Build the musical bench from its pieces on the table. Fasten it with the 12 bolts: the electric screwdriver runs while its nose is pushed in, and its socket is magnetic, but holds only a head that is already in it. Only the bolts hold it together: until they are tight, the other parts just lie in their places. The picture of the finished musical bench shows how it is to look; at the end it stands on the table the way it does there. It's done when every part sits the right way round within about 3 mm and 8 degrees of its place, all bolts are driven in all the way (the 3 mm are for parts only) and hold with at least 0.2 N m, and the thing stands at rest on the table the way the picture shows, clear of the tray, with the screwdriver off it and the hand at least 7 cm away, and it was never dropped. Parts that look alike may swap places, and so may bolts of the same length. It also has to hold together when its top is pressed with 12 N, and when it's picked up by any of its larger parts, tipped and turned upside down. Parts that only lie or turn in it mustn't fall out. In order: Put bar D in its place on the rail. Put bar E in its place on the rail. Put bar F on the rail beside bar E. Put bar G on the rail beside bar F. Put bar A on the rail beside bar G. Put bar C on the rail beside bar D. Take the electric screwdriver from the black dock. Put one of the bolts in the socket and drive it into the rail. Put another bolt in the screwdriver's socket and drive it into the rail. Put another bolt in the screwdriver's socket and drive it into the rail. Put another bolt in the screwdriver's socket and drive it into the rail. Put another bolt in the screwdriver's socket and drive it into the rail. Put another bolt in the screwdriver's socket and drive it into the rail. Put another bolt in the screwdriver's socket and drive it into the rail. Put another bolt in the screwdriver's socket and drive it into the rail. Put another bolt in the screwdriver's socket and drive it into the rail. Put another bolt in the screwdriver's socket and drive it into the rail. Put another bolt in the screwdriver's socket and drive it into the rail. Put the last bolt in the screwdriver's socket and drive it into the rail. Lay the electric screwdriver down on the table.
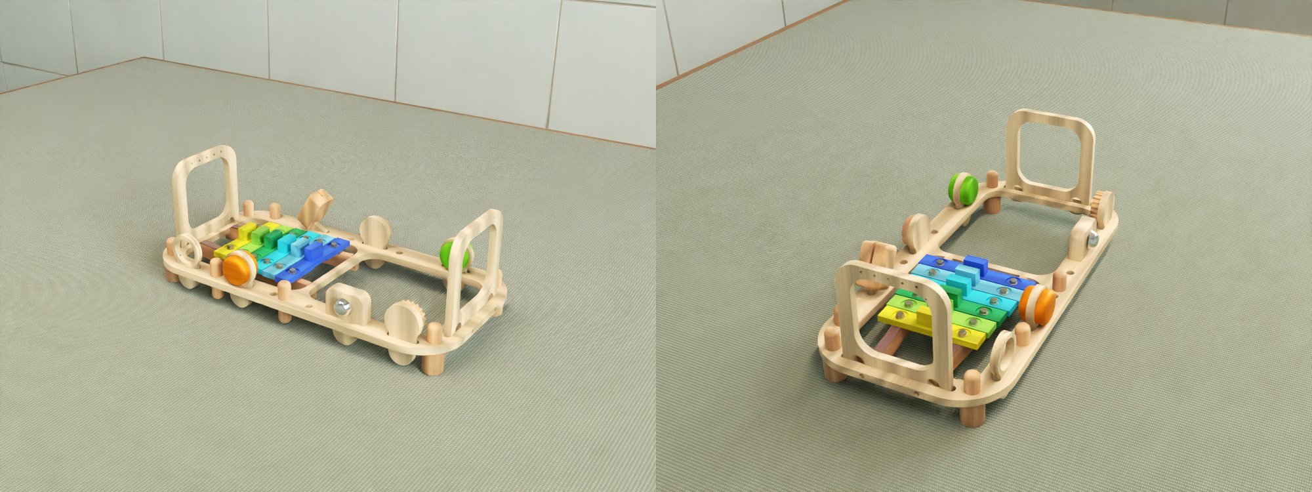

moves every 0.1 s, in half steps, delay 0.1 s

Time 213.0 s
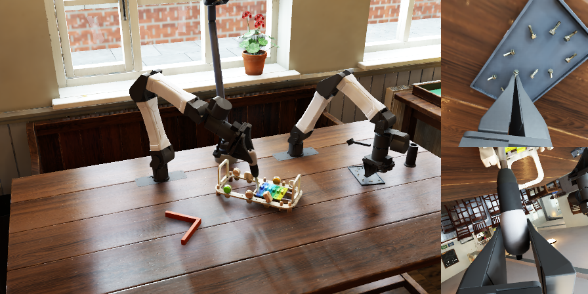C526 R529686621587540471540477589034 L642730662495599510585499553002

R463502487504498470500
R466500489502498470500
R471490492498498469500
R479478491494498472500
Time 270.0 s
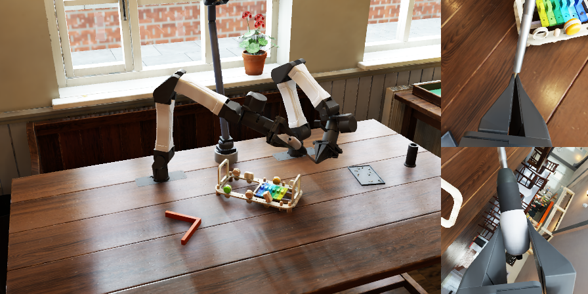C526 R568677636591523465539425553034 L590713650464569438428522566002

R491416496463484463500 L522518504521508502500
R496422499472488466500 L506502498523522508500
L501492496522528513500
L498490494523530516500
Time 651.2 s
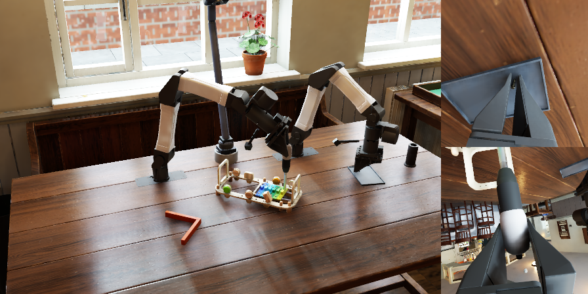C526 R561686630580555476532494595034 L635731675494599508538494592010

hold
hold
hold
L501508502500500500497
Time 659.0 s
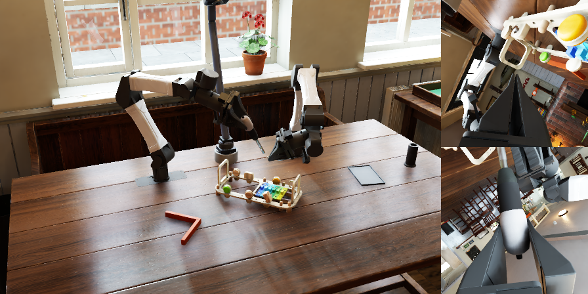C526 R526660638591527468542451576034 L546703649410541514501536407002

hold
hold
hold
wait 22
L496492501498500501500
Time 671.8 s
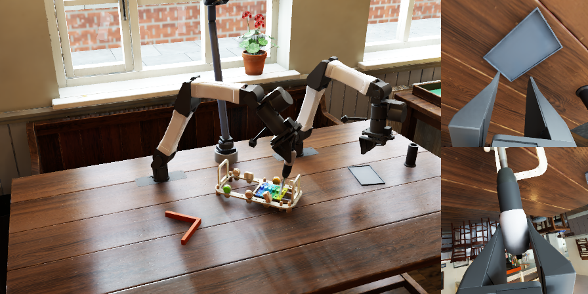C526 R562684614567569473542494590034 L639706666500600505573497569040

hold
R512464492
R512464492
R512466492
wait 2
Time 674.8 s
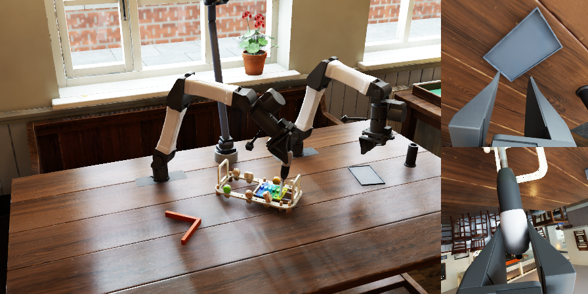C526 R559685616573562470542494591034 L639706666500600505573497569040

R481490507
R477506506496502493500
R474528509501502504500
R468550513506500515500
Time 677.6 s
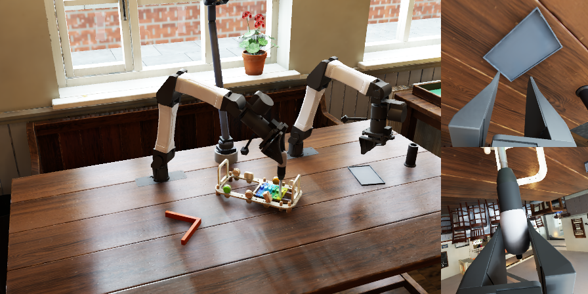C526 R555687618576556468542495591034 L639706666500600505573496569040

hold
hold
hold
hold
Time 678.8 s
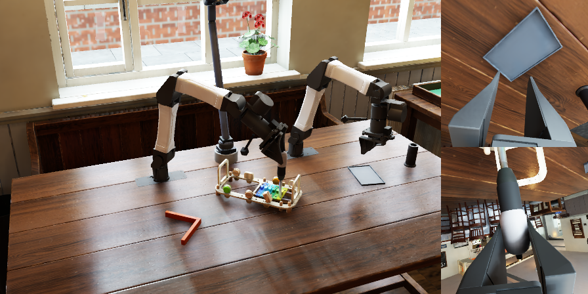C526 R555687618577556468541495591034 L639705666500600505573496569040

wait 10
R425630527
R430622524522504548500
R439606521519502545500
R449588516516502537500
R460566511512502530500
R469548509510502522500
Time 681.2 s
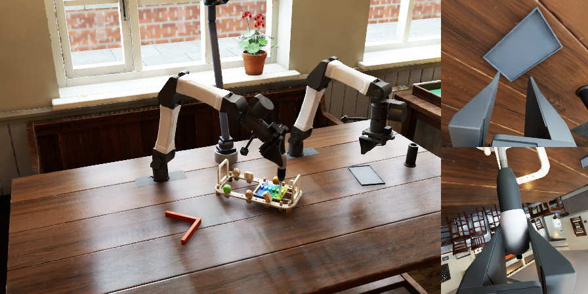C526 R555686613578557476540483590034 L639705666500600505573496569040

R492500457528500494500
R490500457528502494500
R490502457527502493500
R490506457527502493500
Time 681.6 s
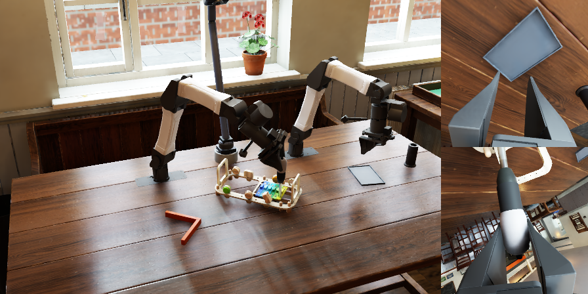C526 R553687605580558487539466586034 L639705666500600505573496569040

R491506459527502493500
R494500464525500491500
R498494471520500490500
R503484482511500489500
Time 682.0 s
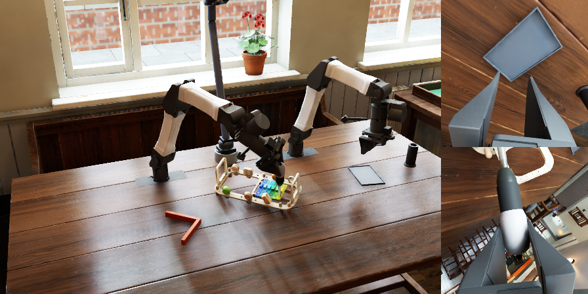C526 R551688600582557495537453580034 L639705666500600505573496569040

R507472490505500488500
R510466491
R510456493
R507434490499498490500
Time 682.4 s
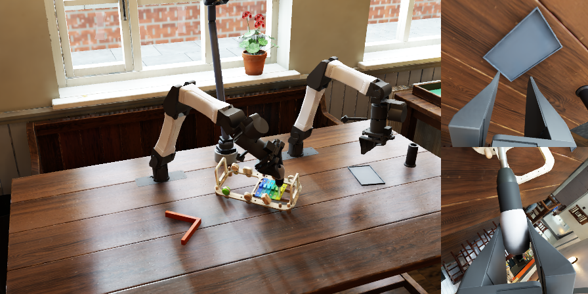C526 R551688598582557496537451579034 L639705666500600505573496569040

R503410487497498490500
R494388479492500492500
R487380475486502496500
R475390470482504501500
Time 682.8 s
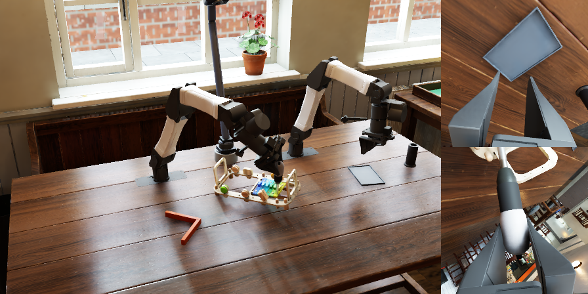C526 R548679594580560495540453579034 L639705666500600505573496569040

R463420465479504508500
R451462460480502516500
R446496457481502520500
R443518458481502522500
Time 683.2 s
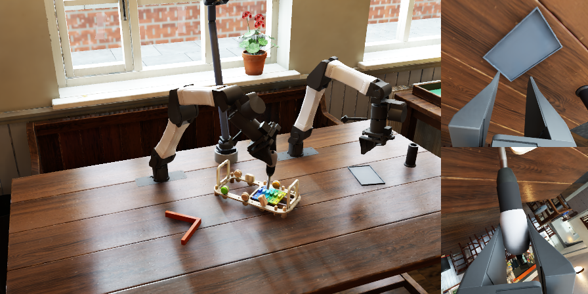C526 R540673588572568487547467582034 L639705666500600505573496569040

R439522461480502524500
R436524464480500524500
R433520469480498526500
R429518470482496526500
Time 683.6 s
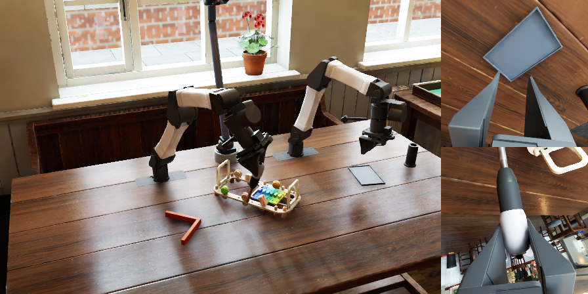C526 R528681582558579480552483584034 L639705666500600505573496569040

R425512471482496526500
R422506472483496528500
R416502475483494530500
R414500476483492530500
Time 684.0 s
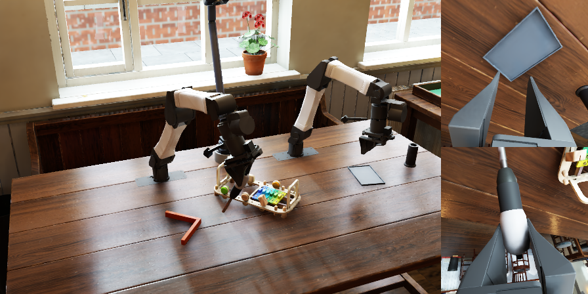C526 R514687578541588476551499586034 L639705666500600505573496569040

R413504478486492531500
R414506480488490532500
R413506487491488536500
R412508491494488537500
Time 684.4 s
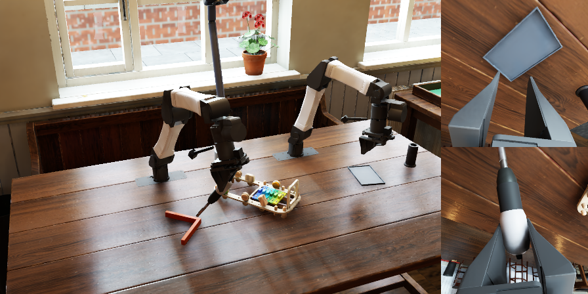C526 R499691575523594475544513589034 L639705666500600505573496569040

R412508496494486537500
R410510496494486537500
R405514495497484540500
R401522494499484542500
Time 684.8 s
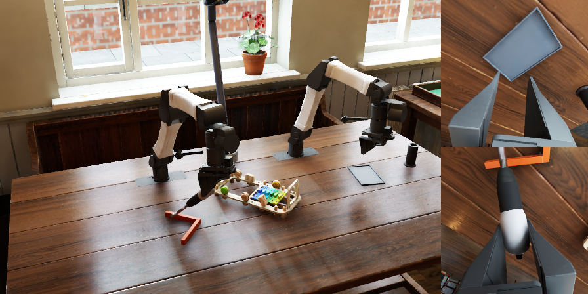C526 R484696575503597476532521592034 L639705666500600505573496569040

R396530493502482545500
R391534497505478546500
R388538500508476552500
R384538507513474554500
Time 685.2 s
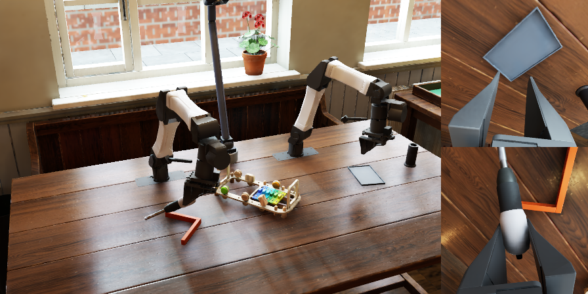C526 R468705574481596481515522596034 L639705666500600505573496569040

R384536516517472555500
R387538519521472552500
R399540518522474548500
R425540513515482537500
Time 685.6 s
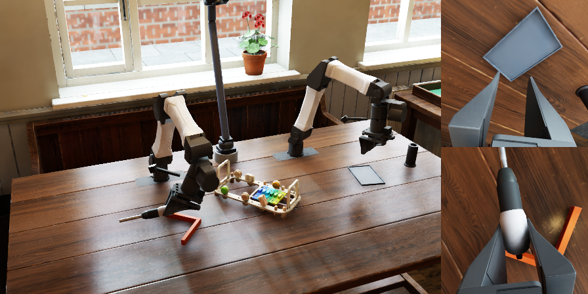C526 R450716578457590489494509599034 L639705666500600505573496569040

R450536508507488527500
R469528502
R479516500501496512500
R485502498
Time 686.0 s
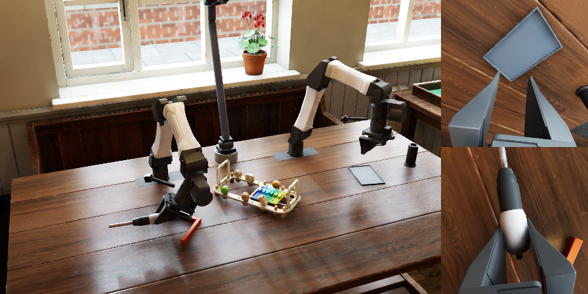C526 R445724579451587491489504599034 L639705666500600505573496569040

hold
hold
hold
hold
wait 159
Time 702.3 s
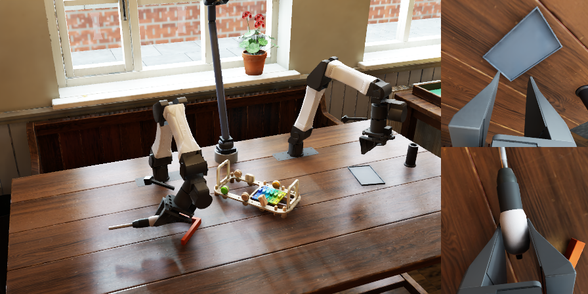C526 R445724579451586491489504599034 L639705666501600505573496569040

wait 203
R486484496
R479482491496498509500
R470480488494498510500
R453480480
R439482475494498510500
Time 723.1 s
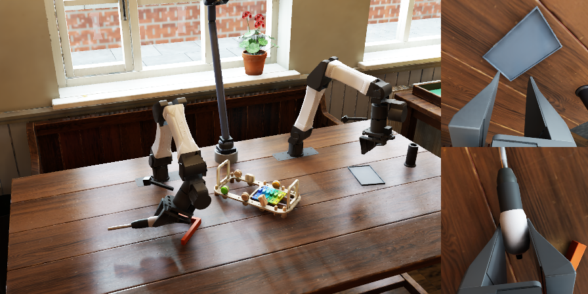C526 R443725578450586491488504599034 L639705666501600505573496569040

R432482473493496510500
R432486473
R440492477
R450498483
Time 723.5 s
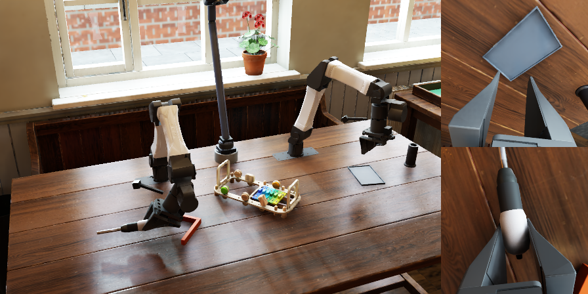C526 R433726575450586489487504599034 L639705666501600505573496569040

R461500488496500509500
R470500490
R477498492
R481496493
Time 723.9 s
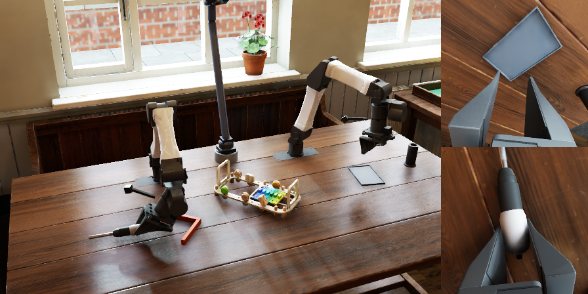C526 R429729573450586489487505599034 L639705666501600505573496569040

R486494496
R488490495
R486488496
hold
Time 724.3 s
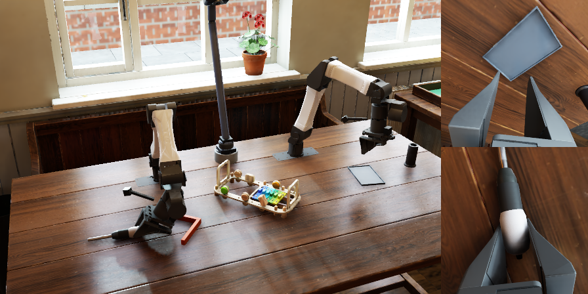C526 R428730573450586489487505599034 L639705666501600505573496569040

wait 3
R488490495
R493494496497500505500
R496496495498500501514
R498496494500500500510
hold
hold
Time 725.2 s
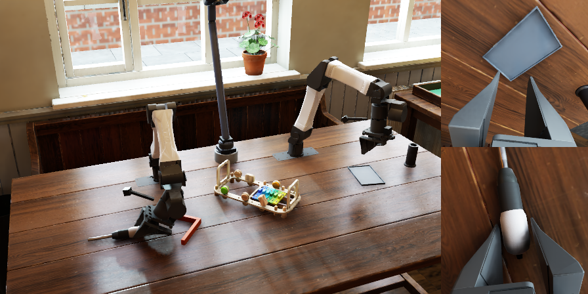C526 R428730573450586489487505599044 L639705666501600505573496569040

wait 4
R498498499
R496492499
R496484499
R496468501
R498450501
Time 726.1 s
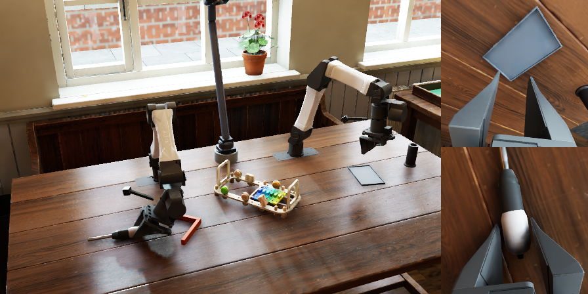C526 R428729573450586490487504599044 L639705666501600505573496569040

R498432499
R495424497
R498426501
R501434502
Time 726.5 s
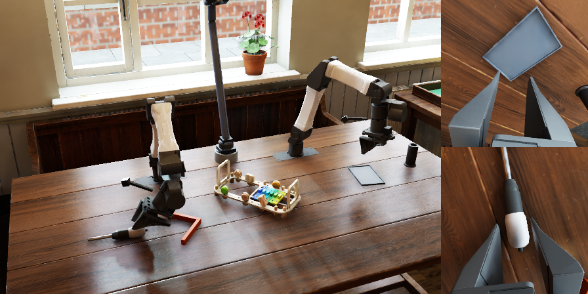C526 R428719573450586489487505599044 L639705666501600505573496569040

R498450501498500501500
R498464499
R499478498
R498486499
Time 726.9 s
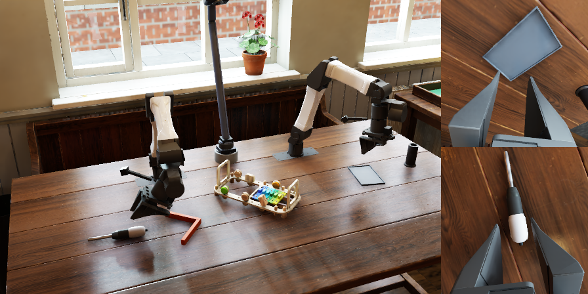C526 R428711573450586489486505599044 L639705666501600505573496569040

hold
hold
hold
hold
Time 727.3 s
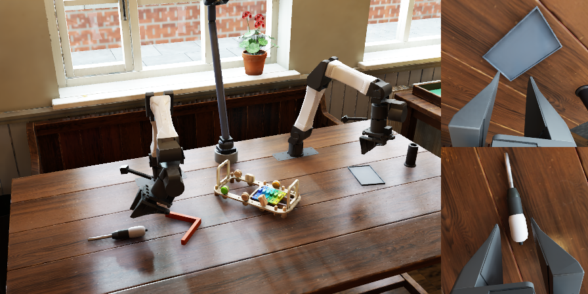C526 R428711573450586489487504599044 L639705666501600505573496569040

hold
hold
hold
hold
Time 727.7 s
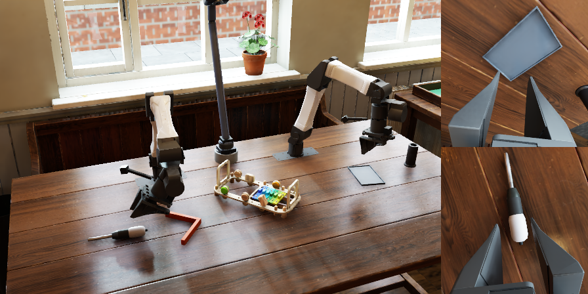C526 R428711573450586489487504599044 L639705666501600505573496569040

done
